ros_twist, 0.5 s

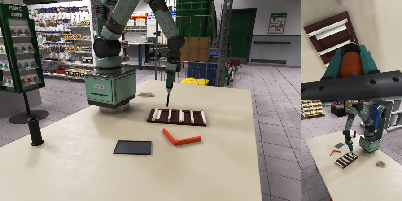R 353 44 195, -19 19 -96, -10 97 21, 36. Camera 701 -979 450, -39 86 -32, 91 41 0

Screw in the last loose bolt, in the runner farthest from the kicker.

twist: {linear: {x: -0.140, y: 0.026, z: 0.008}, angular: {x: -0.34, y: -0.26, z: 0.01}}
gripper: {position: 0.001}
